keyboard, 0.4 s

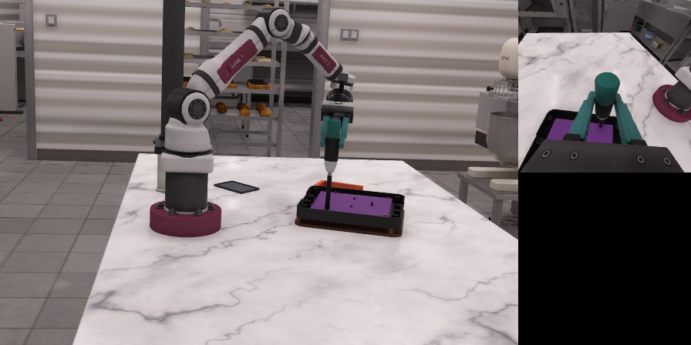R 192 287 1631, -16 53 -83, -98 0 19, 34. Camera 498, 1 22 97, 100 -5 0

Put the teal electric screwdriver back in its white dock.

> r15 w1 x14
